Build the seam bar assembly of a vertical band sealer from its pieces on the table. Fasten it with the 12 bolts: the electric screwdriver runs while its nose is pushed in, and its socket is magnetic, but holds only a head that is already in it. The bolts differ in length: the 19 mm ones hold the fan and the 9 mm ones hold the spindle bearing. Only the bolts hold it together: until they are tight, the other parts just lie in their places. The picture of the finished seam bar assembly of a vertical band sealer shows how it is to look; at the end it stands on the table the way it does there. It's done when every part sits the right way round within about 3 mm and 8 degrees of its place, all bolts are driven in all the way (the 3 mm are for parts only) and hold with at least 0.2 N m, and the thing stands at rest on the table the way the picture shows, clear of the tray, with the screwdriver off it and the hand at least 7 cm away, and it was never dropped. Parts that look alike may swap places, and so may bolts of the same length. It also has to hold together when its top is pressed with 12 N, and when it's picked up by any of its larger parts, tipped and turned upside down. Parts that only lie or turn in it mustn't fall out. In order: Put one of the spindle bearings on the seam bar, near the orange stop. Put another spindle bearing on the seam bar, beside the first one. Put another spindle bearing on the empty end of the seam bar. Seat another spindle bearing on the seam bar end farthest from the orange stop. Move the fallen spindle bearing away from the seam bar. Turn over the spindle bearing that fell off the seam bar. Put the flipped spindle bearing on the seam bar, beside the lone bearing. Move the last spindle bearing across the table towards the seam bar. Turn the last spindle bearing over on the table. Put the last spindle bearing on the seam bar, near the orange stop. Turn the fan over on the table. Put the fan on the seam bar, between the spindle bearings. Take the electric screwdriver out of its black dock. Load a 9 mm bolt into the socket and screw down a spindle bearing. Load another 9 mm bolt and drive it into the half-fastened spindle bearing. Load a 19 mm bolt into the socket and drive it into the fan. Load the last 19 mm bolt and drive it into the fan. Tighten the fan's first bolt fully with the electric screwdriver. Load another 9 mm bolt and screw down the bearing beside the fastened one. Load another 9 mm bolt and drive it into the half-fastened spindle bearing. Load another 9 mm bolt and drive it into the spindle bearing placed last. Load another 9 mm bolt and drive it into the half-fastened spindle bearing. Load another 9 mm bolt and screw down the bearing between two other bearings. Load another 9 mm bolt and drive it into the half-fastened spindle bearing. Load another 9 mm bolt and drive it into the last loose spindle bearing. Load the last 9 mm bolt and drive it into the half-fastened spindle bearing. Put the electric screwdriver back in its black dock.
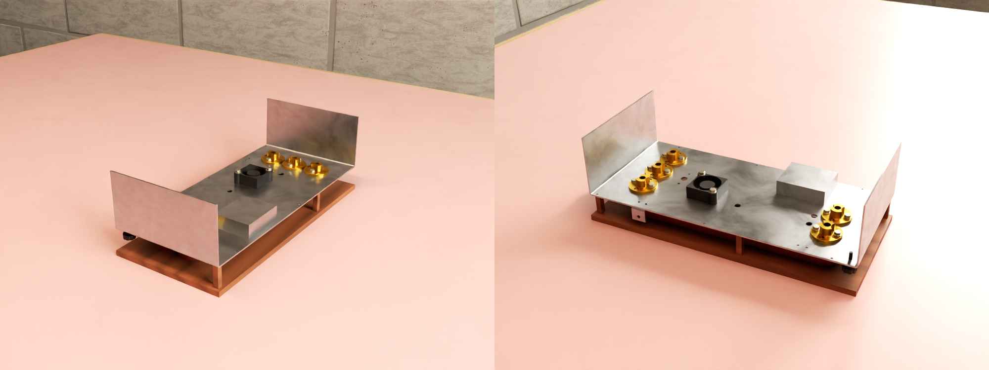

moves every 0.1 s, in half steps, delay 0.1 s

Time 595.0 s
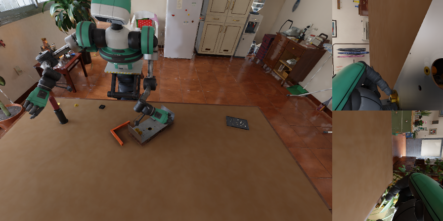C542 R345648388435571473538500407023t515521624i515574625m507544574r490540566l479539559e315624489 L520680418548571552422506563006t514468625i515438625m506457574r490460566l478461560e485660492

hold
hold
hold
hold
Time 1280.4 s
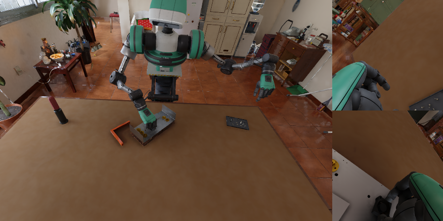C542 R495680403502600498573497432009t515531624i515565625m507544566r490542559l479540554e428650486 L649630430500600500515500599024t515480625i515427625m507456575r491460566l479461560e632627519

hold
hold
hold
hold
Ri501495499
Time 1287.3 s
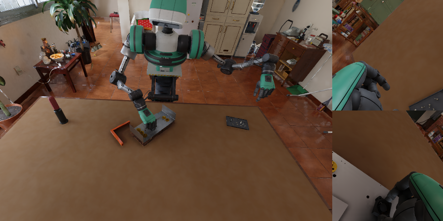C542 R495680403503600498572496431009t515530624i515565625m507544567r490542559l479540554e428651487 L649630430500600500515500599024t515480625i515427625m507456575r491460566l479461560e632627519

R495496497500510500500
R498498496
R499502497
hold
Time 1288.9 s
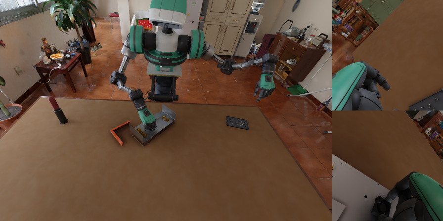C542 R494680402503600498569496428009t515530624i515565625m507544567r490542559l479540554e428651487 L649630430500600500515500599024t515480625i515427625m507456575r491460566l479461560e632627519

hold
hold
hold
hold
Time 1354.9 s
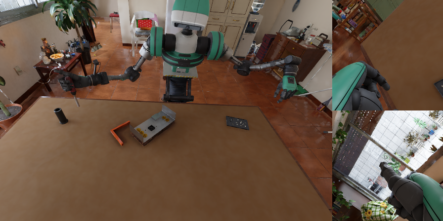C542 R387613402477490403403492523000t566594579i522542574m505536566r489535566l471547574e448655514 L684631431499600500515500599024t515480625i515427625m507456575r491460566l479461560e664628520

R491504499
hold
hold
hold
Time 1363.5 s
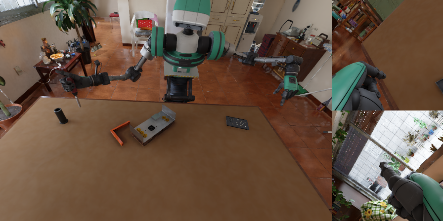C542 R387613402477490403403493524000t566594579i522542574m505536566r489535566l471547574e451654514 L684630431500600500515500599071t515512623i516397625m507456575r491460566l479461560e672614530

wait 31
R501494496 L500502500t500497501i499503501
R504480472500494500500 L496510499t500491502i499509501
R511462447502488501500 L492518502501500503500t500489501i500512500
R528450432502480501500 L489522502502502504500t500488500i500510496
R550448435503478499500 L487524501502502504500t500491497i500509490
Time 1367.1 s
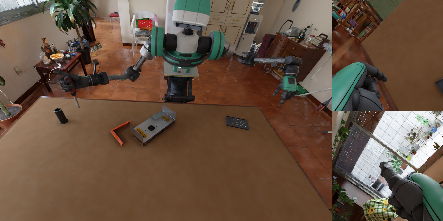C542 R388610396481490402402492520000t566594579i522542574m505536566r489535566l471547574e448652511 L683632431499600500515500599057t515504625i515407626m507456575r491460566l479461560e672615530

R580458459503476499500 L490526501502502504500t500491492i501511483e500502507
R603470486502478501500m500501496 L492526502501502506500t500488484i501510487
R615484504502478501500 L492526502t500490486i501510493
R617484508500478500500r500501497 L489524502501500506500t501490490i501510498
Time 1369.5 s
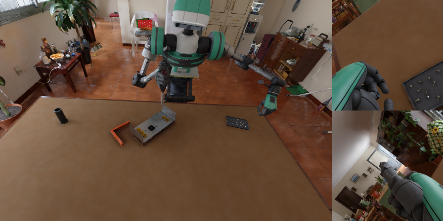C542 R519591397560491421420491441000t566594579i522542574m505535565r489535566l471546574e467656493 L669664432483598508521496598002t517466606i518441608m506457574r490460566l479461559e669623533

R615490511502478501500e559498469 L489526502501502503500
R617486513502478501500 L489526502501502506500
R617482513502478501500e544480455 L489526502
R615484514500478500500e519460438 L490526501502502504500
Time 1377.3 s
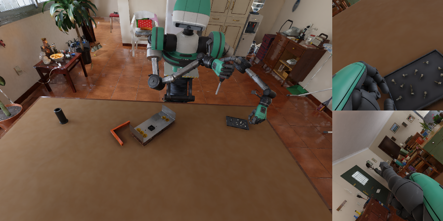C542 R602583424595493469468490406000t566594579i522541574m505535564r489535565l471545573e499642470 L663684432476596511524495597002t517466607i518441608m506457574r490460566l479461559e666629532

L495514504
L492520504
L491520503
L490516501
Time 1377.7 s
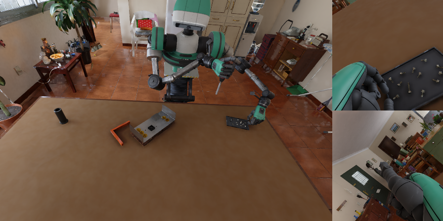C542 R602583424595493469468490406000t566594579i522541574m505535564r489535565l471545573e499642470 L662687433476596511524495597002t517466607i518441608m506457574r490460566l479461559e666630532

L489514502
L492510502
L496510502
L500506500
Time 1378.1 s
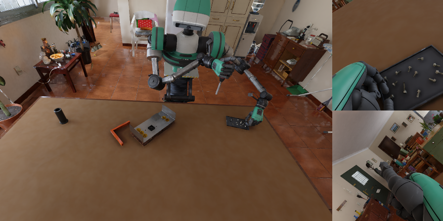C542 R602583424595493469468490406000t566594579i522541574m505535564r489535565l471545573e499642470 L660690433476596511524495597002t517466607i518441608m506457574r490460566l479461559e665631532

L502506501
hold
L499502502
hold
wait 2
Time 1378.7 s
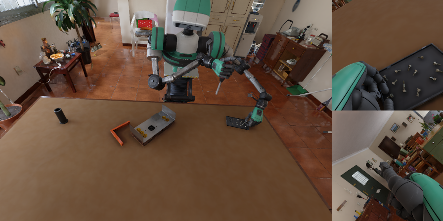C542 R602583424595493469468490406000t566594579i522541574m505535564r489535565l471545573e499642470 L660691433476596511524495597002t517466607i518441608m506457574r490460566l479461559e665632532

Li500499501
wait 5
L500502500
L500504500
hold
Li499498501
Lt500498500i499501501
Lt500495500i500504501
hold
Li500505500
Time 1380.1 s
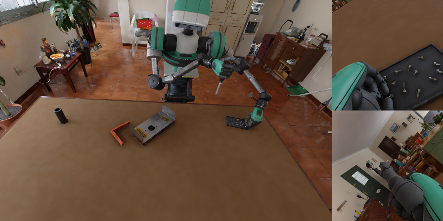C542 R602583424595493469468490406000t566594579i522541574m505535564r489535565l471545573e499642470 L660691433476597511524495597000t517463606i518443608m506457574r490460566l479461559e665632532

Li500505500
L501498503t500497500
hold
Lt500500499i500501499
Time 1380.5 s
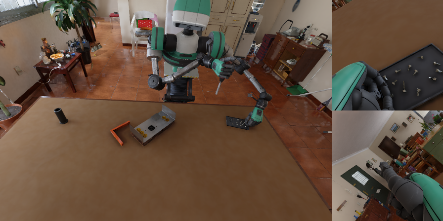C542 R602583424595493469468490406000t566594579i522541574m505535564r489535565l471545573e499642470 L660691433476596511524495597000t517460607i519447608m506457574r490460566l479461559e665632532

L500504500t500500498i500502498m500500497r500500498l500500498
Lt501498498i501504498r500500497
Lm500500497r500500497l500500497
Lt500498500i500502500m500500497r500500497
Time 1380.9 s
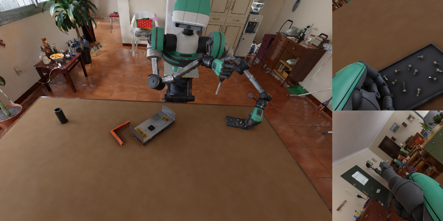C542 R602583424595493469468490406000t566594579i522541574m505535564r489535565l471545573e499642470 L660691433476596511524495597000t518461606i519448607m506457572r490460564l479461557e665632532

L500500500i500501500m500500498
L500498500r500499500
L500492500m500500501r500500501l500500501
L500488500
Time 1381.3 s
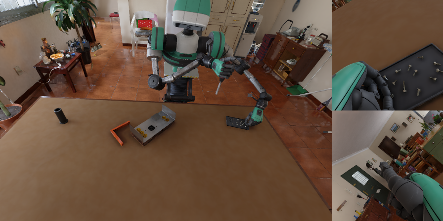C542 R602583424595493469468490406000t566594579i522541574m505535564r489535565l471545573e499642470 L660691433476596511524495597000t518461606i519448608m506457569r490459562l479461556e665632532

L500482500
L499478502
L499482502
hold
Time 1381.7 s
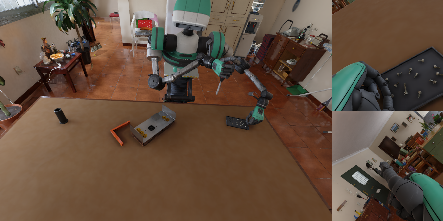C542 R602583424595493469468490406000t566594579i522541574m505535564r489535565l471545573e499642470 L660688433476596511524495597000t518461607i519448608m506457570r490460563l478461557e665631533

L500498500
hold
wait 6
Li500502499
hold
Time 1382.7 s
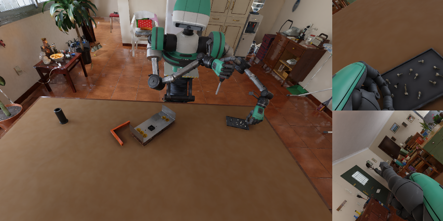C542 R602583424595493469468490406000t566594579i522541574m505535564r489535565l471545573e499642470 L660687433476596511524495597000t518461607i519448608m506457570r490460563l478461557e665630533

hold
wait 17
Lt500499500
hold
hold
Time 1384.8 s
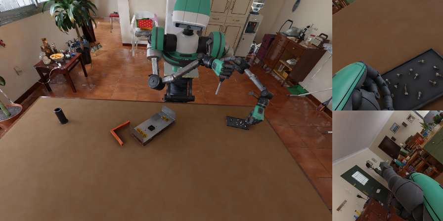C542 R602583424595493469468490406000t566594579i522541574m505535564r489535565l471545573e499642470 L660687433476596511524495597000t517461607i519448608m506457570r490460563l478461557e665630533

Lt500499499
hold
hold
hold
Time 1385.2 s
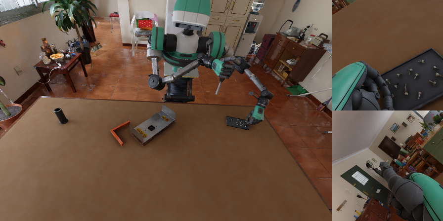C542 R602583424595493469468490406000t566594579i522541574m505535564r489535565l471545573e499642470 L660687433476596511524495597000t517461607i519448608m506457570r490460563l478461557e665630533

hold
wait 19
L497492501500498500500
L487478501499492502500
L473464501497484505500
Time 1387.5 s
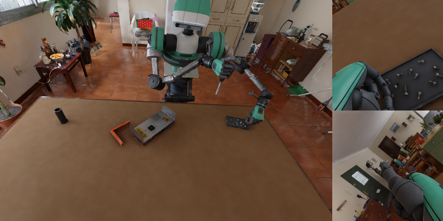C542 R602584424595493469468490406000t566594579i522541574m505535564r489535565l471545573e499642470 L660687433476596511523495597000t517461607i519448608m506457570r490460563l478461557e666630533

L456462502497474508500
L444466501496466509500
L440468501494464513500
L438470502492466516500
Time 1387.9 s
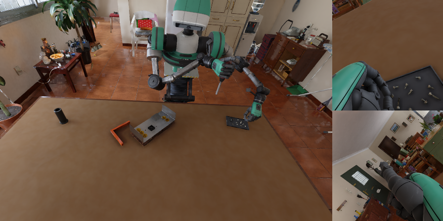C542 R602583424595493469468490406000t566594579i522541574m505535564r489535565l471545573e499642470 L652680433470595505507497600000t517461606i519448608m506457570r490460563l478461557e665630538

L437470501491468518500
L436472498488468518500
L436472498487470520500
L438474500485472523500
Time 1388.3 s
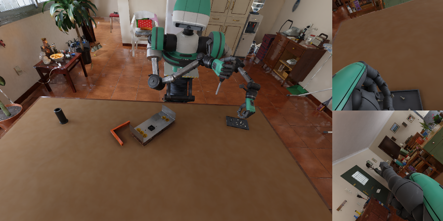C542 R602583424595493469468490406000t566594579i522541574m505535564r489535565l471545573e499642470 L640674432460591490484504599000t517461606i519448608m506457570r490460563l478461557e660636546

L438476500483476525500
L438480500482478527500
L436482498481480528500
L439482498481482528500
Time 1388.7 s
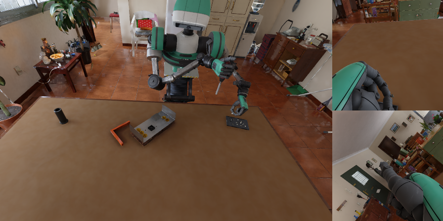C542 R602583424595493469468490406000t566594579i522541574m505535564r489535565l471545573e499642470 L627669431449582472465510593000t517461606i519448608m506457570r490460563l478461557e650644551

L441482499482486531500
L442484500481488533500
L442486500481490533500
L442488500481492533500
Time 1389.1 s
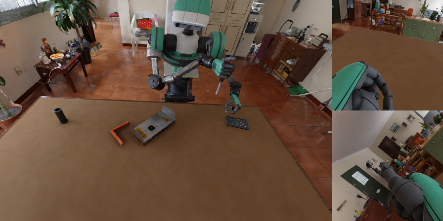C542 R602583424595493469468490406000t566594579i522541574m505535564r489535565l471545573e499642470 L614665430438565456453513587000t517461606i519448608m506457570r490460563l478461557e637652556

L442490497481494533500
L442494497482496534500
L443494498482500534500
L443494498481500536500
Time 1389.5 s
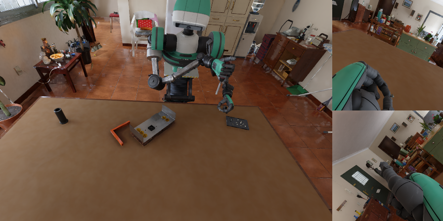C542 R602583424595493469468490406000t566594579i522541574m505535564r489535565l471545573e499642470 L602662429428543446446513583000t517461606i519448608m506457570r490460563l478461557e626656560

L445492497481500536500
L446492495481502536500
L447490493482506534500
L450494493484508535500
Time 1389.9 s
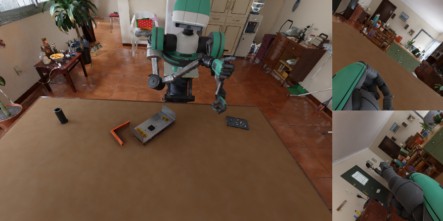C542 R602583424595493469468490406000t566594579i522541574m505535564r489535565l471545573e499642470 L590660428420517442443510582000t517461606i519448608m506457570r490460563l478461557e627656559

L450494496484508535500
L452496497485508533500
L451492498483510532500
L456492497486508529500
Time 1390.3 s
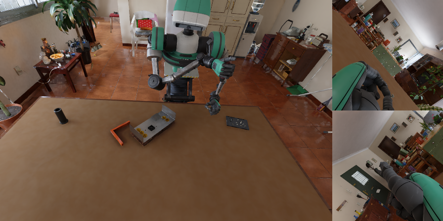C542 R602584424595493469468490406000t566594579i522541574m505535564r489535565l471545573e499642470 L580658427416491446445506583000t517461606i519448608m506457570r490460563l478461557e646650545

L474494500491506518500
hold
hold
hold
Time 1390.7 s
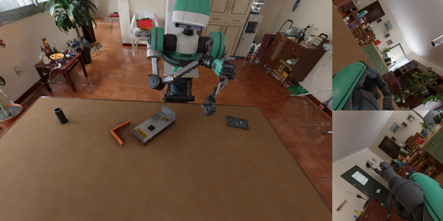C542 R602583424595493469468490406000t566594579i522541574m505535564r489535565l471545573e499642470 L574656427417476450448505585000t517461606i519448608m506457570r490460563l478461557e647652538

hold
hold
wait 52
R497500501 L500500500500502500500
R484514502500502500500 L500500500502512501500
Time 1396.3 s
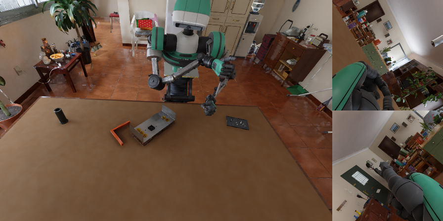C542 R602583424595493469468490406000t566594579i522541574m505535564r489535565l471545573e499642470 L574656427416476451448505585000t517461606i519448608m506457570r490460563l478461557e647651538

R472532503500506500500 L498498499503522499500
R458552501500508500500 L499498497504528501500
R453560498502510501500 L501500498504528501500
R456560497502510501500 L503502499502518501500
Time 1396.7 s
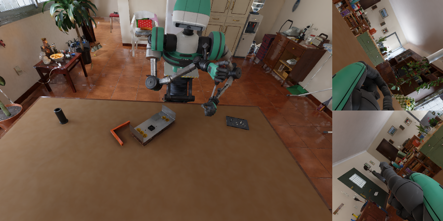C542 R596591424593492465464490407000t566594579i522541574m505535564r489535565l471545573e494646474 L574656427410476463461503592000t517461606i519448608m506457570r490460563l478461557e653646531

R467550500e461522527 L502500501500508500500
R480538501500504500500
R492528502
R502522501
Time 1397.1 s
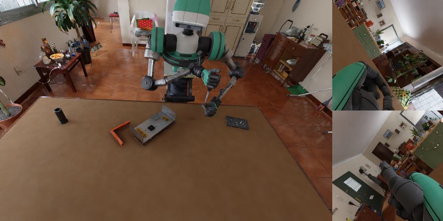C542 R590601424592492461460491409000t566594579i522541574m505535564r489535565l471545573e486652480 L574656427408476468467502594000t517461606i519448608m506457570r490460563l478461557e657642527

R503520499m500501496
R500516500
R497512501
Rr500501497
